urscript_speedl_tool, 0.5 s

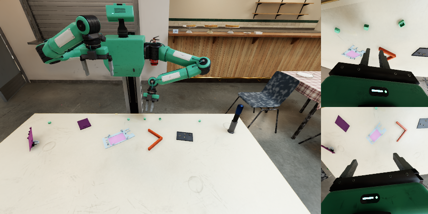R -297 271 691, 0 100 0, 100 0 1, 110. L -79 638 897, -15 88 -45, 95 1 -31, 28. Base. Camera 1510, 1 56 83, 100 -1 0

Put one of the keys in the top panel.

speedl(in_tool([0.000, 0.000, 0.000, 0.00, 0.00, 0.00]), a=5) # right
rq_move(0) # right
speedl(in_tool([0.073, -0.058, 0.061, -0.01, -0.19, 0.05]), a=5) # left
rq_move(191) # left
set_base([0.000, 0.000, 0.000])
